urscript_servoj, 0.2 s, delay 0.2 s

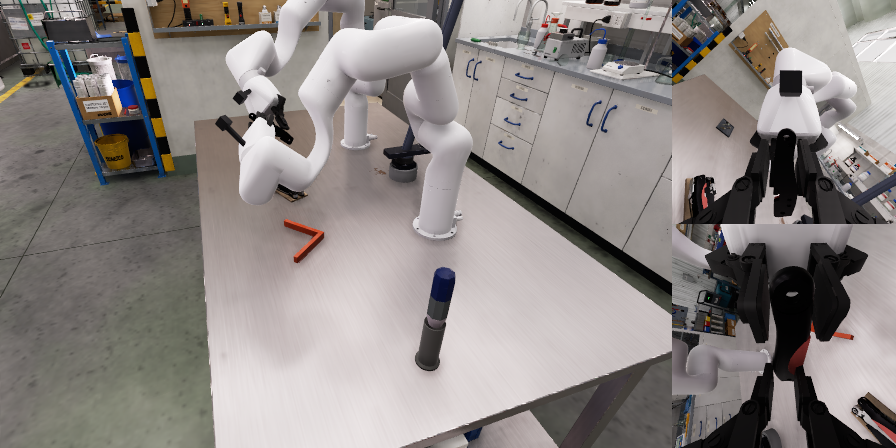R joints 29 11 0 112 67 65 127, 450 84 269, -25 81 -52, 59 -30 -75, 21. L joints -1 25 -7 115 86 112 92, 511 126 293, -18 -96 20, -59 26 76, 30. Camera 621 1123 645, -26 -79 -56, -95 31 0
servoj([0.5036, 0.1861, -0.0031, 1.9600, 1.1712, 1.1335, 2.2164]) # right
rq_move(194) # right
servoj([-0.0137, 0.4327, -0.1225, 2.0093, 1.4984, 1.9575, 1.6017]) # left
rq_move(168) # left

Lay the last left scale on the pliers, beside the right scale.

rq_move(209) # right
servoj([-0.0575, 0.4692, -0.1454, 1.9709, 1.4579, 2.0076, 1.5958]) # left
